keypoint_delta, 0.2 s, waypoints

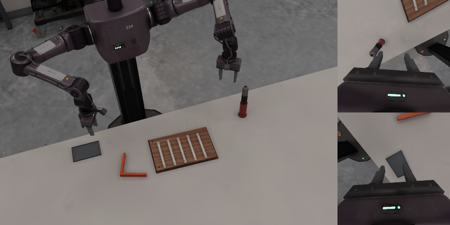R -471 1396 1156, 1 100 0, -15 0 -99, 50. L 203 1272 1338, 0 100 -2, -95 1 32, 60. Base. Camera 2324, -5 75 66, 100 7 0

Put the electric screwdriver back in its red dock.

R500500500 L453500495498499499498500499 B500500500
